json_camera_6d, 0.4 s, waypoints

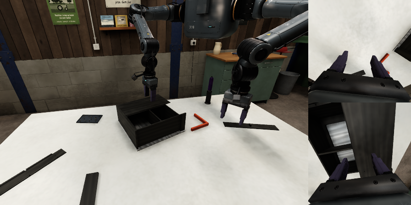R -26 -35 901, 0 88 47, -50 -41 76, 68. L 343 69 661, 1 89 46, -73 -31 62, 68. Base. Camera 581, -2 -89 -46
{"right": {"position": [-0.026, -0.035, 0.901], "rotation": [-0.867, 0.238, -0.437, -0.498, -0.410, 0.764], "gripper": 0.068}, "left": {"position": [0.343, 0.069, 0.661], "rotation": [-0.689, 0.341, -0.640, -0.725, -0.309, 0.615], "gripper": 0.068}, "base": [0.000, 0.000, 0.000]}

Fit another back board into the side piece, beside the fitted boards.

{"right": {"position": [-0.025, -0.044, 0.896], "rotation": [-0.867, 0.244, -0.434, -0.498, -0.388, 0.776], "gripper": 0.068}, "left": {"position": [0.344, 0.069, 0.661], "rotation": [-0.689, 0.341, -0.640, -0.725, -0.308, 0.616], "gripper": 0.068}, "base": [0.000, 0.000, 0.000]}
